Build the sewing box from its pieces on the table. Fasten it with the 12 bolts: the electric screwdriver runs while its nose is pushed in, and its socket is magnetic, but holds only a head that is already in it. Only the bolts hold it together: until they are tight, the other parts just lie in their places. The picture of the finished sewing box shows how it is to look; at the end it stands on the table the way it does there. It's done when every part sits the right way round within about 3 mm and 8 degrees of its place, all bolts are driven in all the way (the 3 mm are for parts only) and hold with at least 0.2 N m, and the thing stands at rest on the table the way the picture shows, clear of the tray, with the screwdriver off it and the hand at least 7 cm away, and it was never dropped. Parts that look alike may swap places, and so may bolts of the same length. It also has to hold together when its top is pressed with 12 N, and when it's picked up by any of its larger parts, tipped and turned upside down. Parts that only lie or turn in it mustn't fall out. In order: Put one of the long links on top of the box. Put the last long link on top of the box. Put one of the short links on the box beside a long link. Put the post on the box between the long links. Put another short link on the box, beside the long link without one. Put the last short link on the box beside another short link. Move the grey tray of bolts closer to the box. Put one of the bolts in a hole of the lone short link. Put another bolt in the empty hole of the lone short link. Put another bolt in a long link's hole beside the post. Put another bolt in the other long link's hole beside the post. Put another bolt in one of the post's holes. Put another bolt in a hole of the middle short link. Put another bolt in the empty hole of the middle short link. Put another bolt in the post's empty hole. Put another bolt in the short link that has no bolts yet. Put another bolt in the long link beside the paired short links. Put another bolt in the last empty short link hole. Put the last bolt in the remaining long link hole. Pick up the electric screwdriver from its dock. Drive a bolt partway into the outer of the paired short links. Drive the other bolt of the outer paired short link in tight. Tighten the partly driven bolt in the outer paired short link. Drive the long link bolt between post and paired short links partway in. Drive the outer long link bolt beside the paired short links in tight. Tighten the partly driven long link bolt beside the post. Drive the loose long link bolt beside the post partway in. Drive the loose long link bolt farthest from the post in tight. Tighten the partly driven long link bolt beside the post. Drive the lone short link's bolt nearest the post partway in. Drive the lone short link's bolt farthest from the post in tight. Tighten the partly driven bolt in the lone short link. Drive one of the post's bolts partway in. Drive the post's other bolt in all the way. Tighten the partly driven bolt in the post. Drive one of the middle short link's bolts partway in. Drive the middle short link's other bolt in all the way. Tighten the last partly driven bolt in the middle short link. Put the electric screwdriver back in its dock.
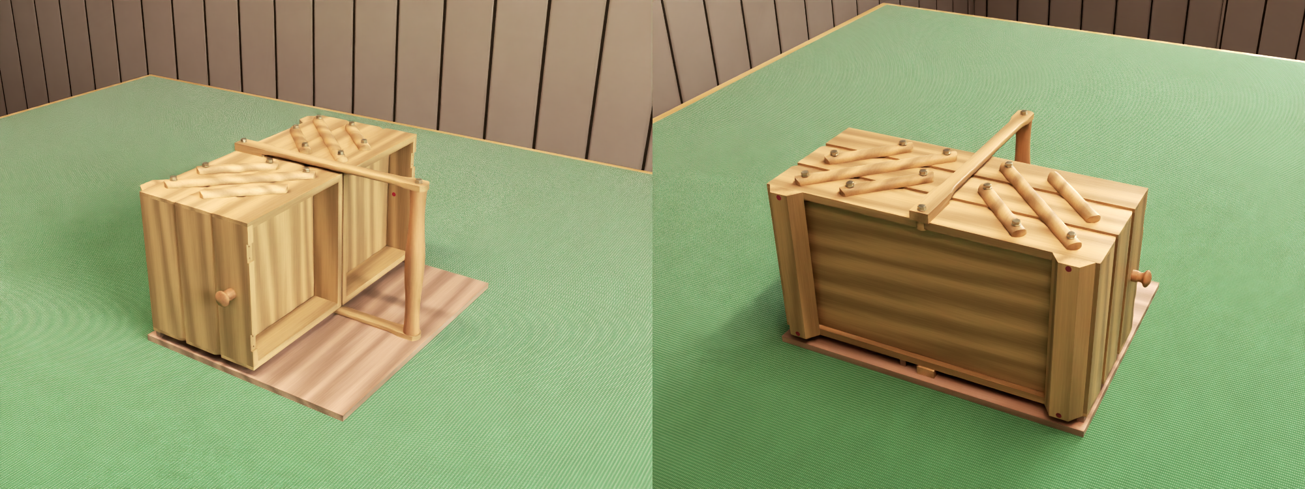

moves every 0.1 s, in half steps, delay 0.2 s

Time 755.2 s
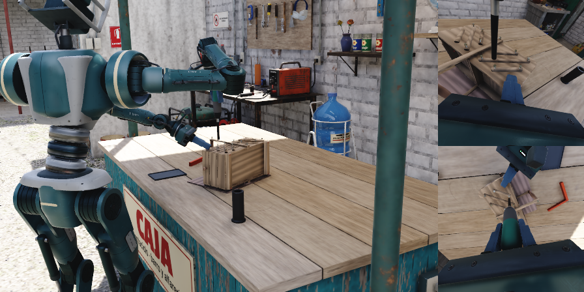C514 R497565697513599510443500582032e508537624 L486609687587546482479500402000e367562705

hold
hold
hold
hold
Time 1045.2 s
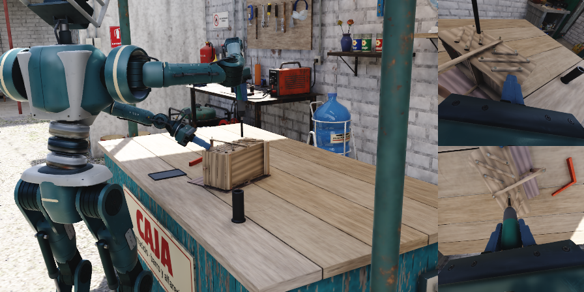C514 R521566707513599509443499582032e507532630 L486609687587546482479500402000e367561704

R497510497
R499506498
R500504500
R501502502
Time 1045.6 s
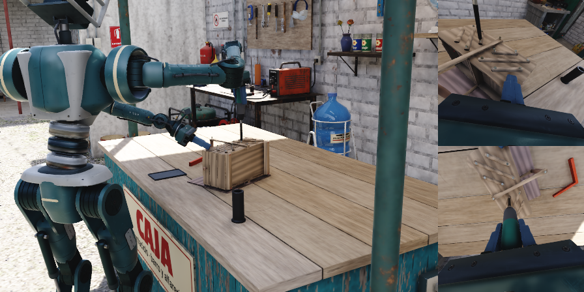C514 R521569707513599509443499582032e507533629 L486609687587546482479500402000e367561704

R501504502
R500506503
R500508503
hold
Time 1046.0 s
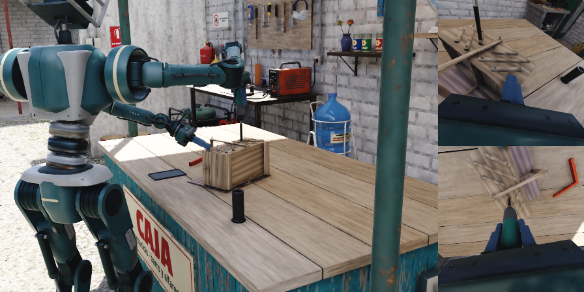C514 R521569707513599509443499582032e507533629 L486609687587546482479500402000e367561704

R500504500
R500506500
R500508500
R501508502
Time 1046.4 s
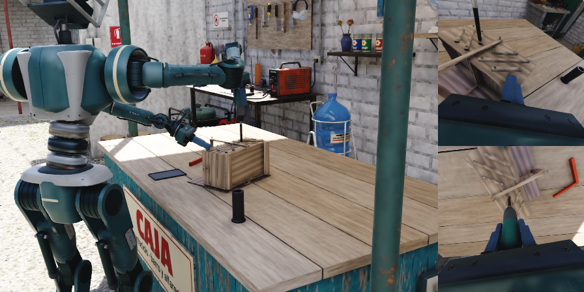C514 R521570707513599510443500582032e507533629 L486609687587546482479500402000e367561704

R501510502
R501512502
hold
hold
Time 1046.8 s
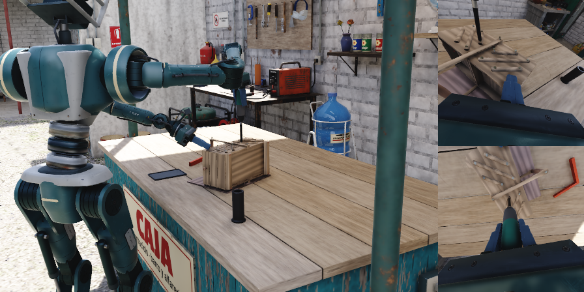C514 R521571707513599509443500582032e507533629 L486609687587546482479500402000e367561704

R501510502
hold
R500510500
R500510500
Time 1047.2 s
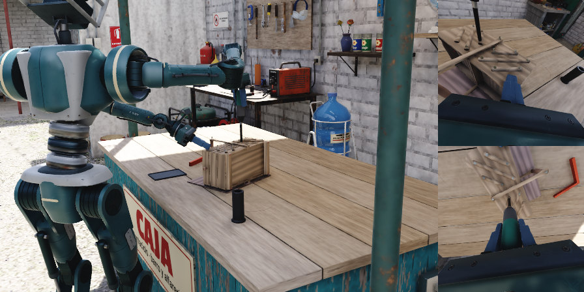C514 R521571707513599509443500582032e507533629 L486609687587546482479500402000e367561704

hold
hold
R501510502
hold
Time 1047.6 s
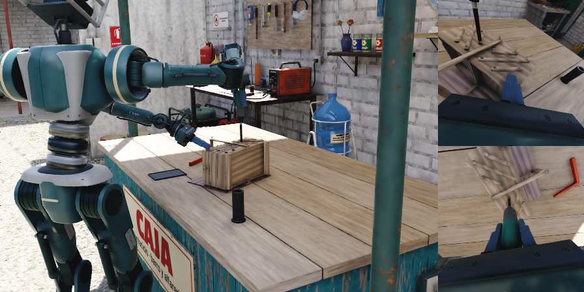C514 R521571707513599510443500582032e507533629 L486609687587546482479500402000e367561704

hold
R500510500
hold
R500512500
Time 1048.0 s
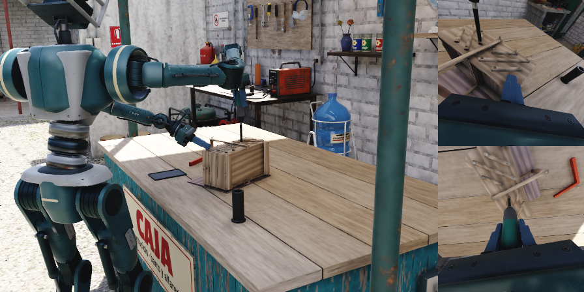C514 R521571707513599510443500582032e507533629 L486609687587546482479500402000e367561704

hold
hold
R501510502
hold
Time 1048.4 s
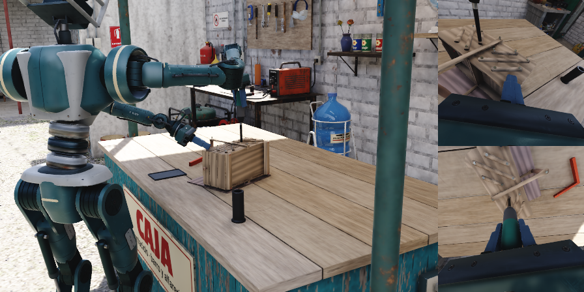C514 R521571707513599510443500582032e507534629 L486609687587546482479500402000e367561704

hold
hold
hold
R502510499
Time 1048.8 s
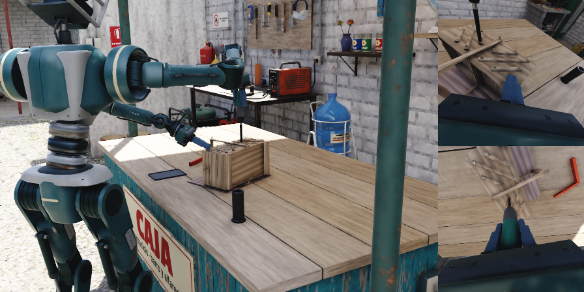C514 R521572707513599510443500582032e507534629 L486609687587546482479500402000e367561704

hold
R500512500
hold
hold
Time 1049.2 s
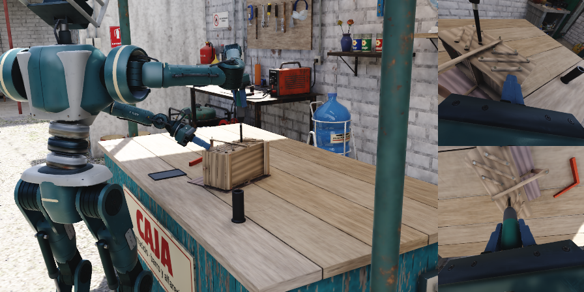C514 R521572707513599510443499582032e507534629 L486609687587546482479500402000e367561704

hold
hold
hold
hold
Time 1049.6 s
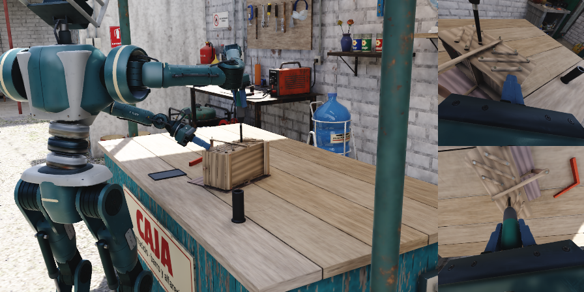C514 R521572707513599510442500582032e507534629 L486609687587546482479500402000e367561704

hold
hold
hold
hold
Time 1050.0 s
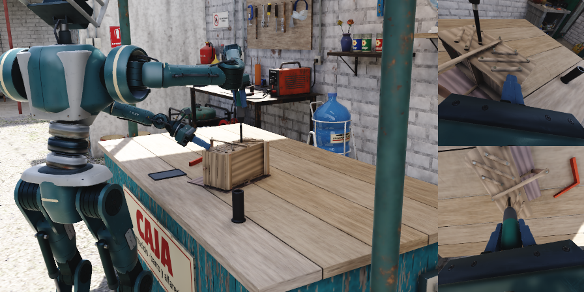C514 R521572707513599510443499582032e507534629 L486609687587546482479500402000e367561704

hold
hold
hold
hold
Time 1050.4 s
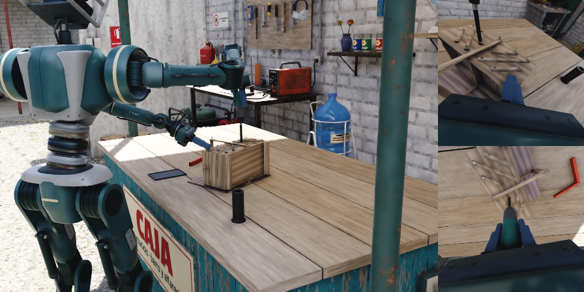C514 R521572707513599510443499582032e507534629 L486609687587546482479500402000e367561704

hold
hold
hold
hold
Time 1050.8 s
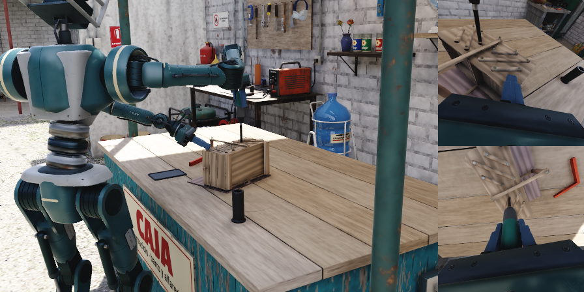C514 R521572707513599510443499582032e507534629 L486609687587546482479500402000e367561704

hold
hold
hold
hold
